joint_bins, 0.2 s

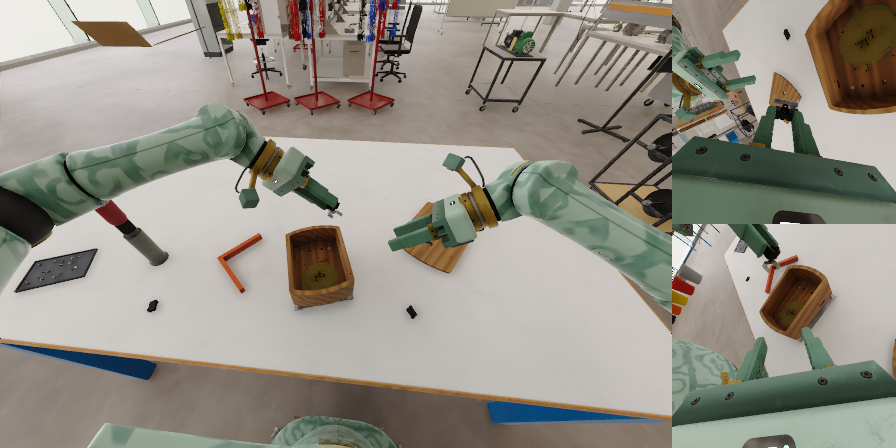R joints 67 51 -57 116 123 -71 12, 452 -85 968, 0 79 -62, 87 -30 -39, 50. L joints 89 45 -77 103 130 -65 42, 510 59 994, 2 -76 -65, 43 60 -68, 24. Torso joints 266. Base. Head 6 48. Camera 175 7 1299, 67 6 -74, 10 -100 0

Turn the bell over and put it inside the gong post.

147 124 102 136 106 98 168 116 150 116 102 120 117 108 184 0 128 128 128 128 128 128
